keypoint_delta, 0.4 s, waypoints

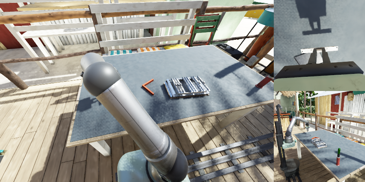R -248 539 519, -1 100 0, -41 0 91, 17. Base. Camera 630, 0 74 67, 100 0 0

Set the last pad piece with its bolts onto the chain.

R617486512509501514491500487
